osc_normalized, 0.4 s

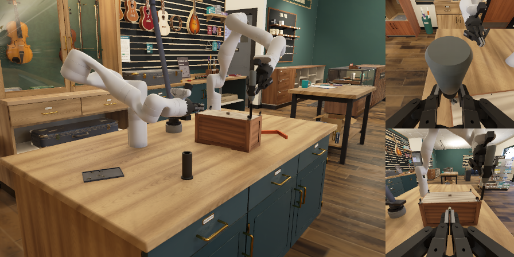R 415 -276 238, -9 99 -11, 100 9 -2, 2. L 551 -51 301, 0 -77 -64, -100 0 0, 30. Camera 1226 -1304 464, -62 75 -24, 77 64 1

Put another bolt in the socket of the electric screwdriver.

[-0.013, 0.113, 0.012, 0.002, -0.024, 0.001, 1.00, 0.000, 0.000, 0.000, 0.000, 0.000, 0.000, 1.00]
